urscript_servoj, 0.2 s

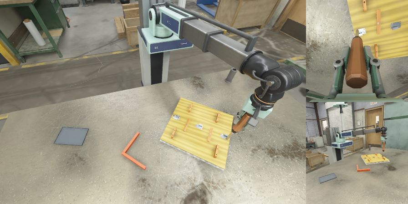R joints -7 95 167 167 0 -94 -123, 839 92 176, 2 -1 -100, -77 -63 -1, 27. Torso joints 605. Base. Camera 1029 -334 670, -61 16 -77, 26 96 -1
servoj([-0.1164, 1.6564, 0.167, 0.167, -0.0031, -1.6376, -2.1429])
rq_move(183)
set_torso([0.605])
set_base([0.000, 0.000, 0.0000])

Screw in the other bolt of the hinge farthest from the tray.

servoj([-0.1159, 1.6493, 0.167, 0.167, -0.0005, -1.6336, -2.1428])
rq_move(230)
